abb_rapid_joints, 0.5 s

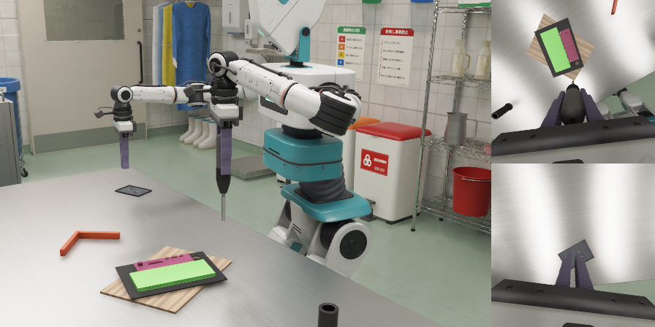R joints 72 51 -65 70 76 -96 16, 545 -405 872, 0 0 -100, 0 -100 0, 10. L joints 99 58 -77 113 103 -107 50, 399 262 1029, 0 0 -100, -14 -99 0, 38. Torso joints 340. Base. Camera 831 1484 1400, -36 -89 -27, -93 37 1
T_ROB_R: MoveAbsJ [71.8,50.8,-65.5,70.1,75.8,-95.5,16.1], vmax, fine, tool0;
T_ROB_R: g_MoveTo 9.7;
T_ROB_L: MoveAbsJ [98.9,57.5,-77.1,112.8,102.8,-106.9,49.9], vmax, fine, tool0;
T_ROB_L: g_MoveTo 37.9;
Set_torso [340.0];
Set_base [0.0,0.0,0.0];

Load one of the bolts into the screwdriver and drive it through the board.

T_ROB_R: MoveAbsJ [67.6,53.8,-63.3,68.4,74.9,-92.7,33.9], vmax, fine, tool0;
T_ROB_R: g_MoveTo 9.8;
T_ROB_L: MoveAbsJ [99.1,57.5,-77.0,112.8,102.9,-107.0,50.0], vmax, fine, tool0;
T_ROB_L: g_MoveTo 27.9;
Set_base [0.0,0.1,0.0];
